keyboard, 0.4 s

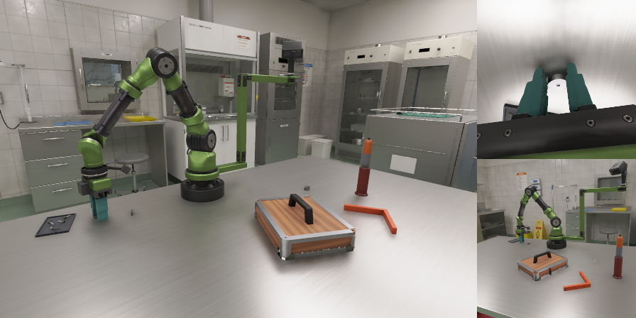R -423 367 724, -1 100 0, 75 0 -66, 27. Camera 386, 0 25 97, 100 -1 0

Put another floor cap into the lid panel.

> d1 r7 x3
